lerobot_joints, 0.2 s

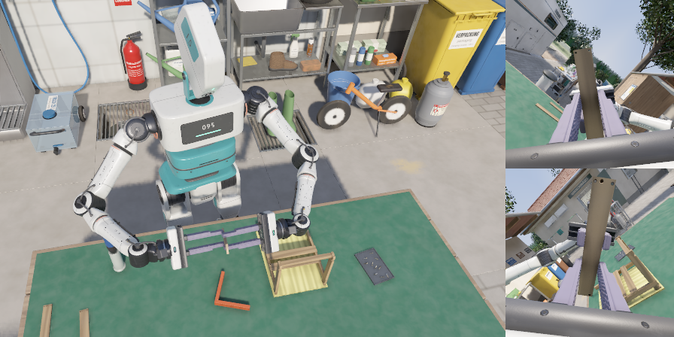R joints 40 49 -39 89 -39 60 -30, 513 -107 322, 13 99 -7, 63 -14 -76, 29. L joints 68 19 -76 58 -12 59 -49, 551 -100 352, -11 -99 9, -64 14 76, 29. Torso joints 405. Base. Camera 1206 -378 1395, -62 34 -71, 44 90 4
{"right_j1.pos": 39.9, "right_j2.pos": 49.1, "right_j3.pos": -39.5, "right_j4.pos": 88.8, "right_j5.pos": -39.3, "right_j6.pos": 59.7, "right_j7.pos": -30.0, "right_grip.pos": 23, "left_j1.pos": 68.5, "left_j2.pos": 18.7, "left_j3.pos": -75.8, "left_j4.pos": 58.0, "left_j5.pos": -12.4, "left_j6.pos": 59.4, "left_j7.pos": -49.2, "left_grip.pos": 23, "t1.pos": 405.4, "forward.pos": 0.0, "left.pos": 0.0, "turn_left.pos": 0.0}

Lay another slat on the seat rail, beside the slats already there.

{"right_j1.pos": 39.7, "right_j2.pos": 49.2, "right_j3.pos": -39.3, "right_j4.pos": 89.1, "right_j5.pos": -39.3, "right_j6.pos": 59.6, "right_j7.pos": -30.4, "right_grip.pos": 41, "left_j1.pos": 68.5, "left_j2.pos": 18.6, "left_j3.pos": -75.8, "left_j4.pos": 57.9, "left_j5.pos": -12.5, "left_j6.pos": 59.4, "left_j7.pos": -49.3, "left_grip.pos": 15, "t1.pos": 405.4, "forward.pos": 0.0, "left.pos": 0.0, "turn_left.pos": 0.0}
